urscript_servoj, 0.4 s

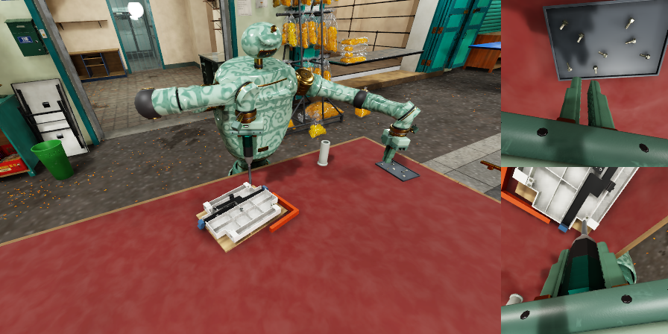R joints 125 50 -94 125 143 -112 -39, 426 -190 199, 0 1 -100, -50 -87 0, 33. L joints 68 60 -49 87 117 -121 -49, 540 416 49, -2 -7 -100, 94 -35 0, 10. Torso joints 199. Base. Camera 1079 -452 598, -77 32 -55, 41 91 -5
servoj([2.1749, 0.8686, -1.6412, 2.1773, 2.5014, -1.9519, -0.6766]) # right
rq_move(178) # right
servoj([1.1942, 1.0439, -0.8477, 1.5226, 2.0506, -2.1091, -0.8570]) # left
rq_move(231) # left
set_torso([0.199])
set_base([0.000, 0.000, 0.0000])

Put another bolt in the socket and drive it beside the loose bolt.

servoj([2.1774, 0.8678, -1.6412, 2.1762, 2.5046, -1.9536, -0.6762]) # right
rq_move(255) # right
servoj([1.1383, 1.0802, -0.7772, 1.4839, 1.9806, -2.1111, -1.2677]) # left
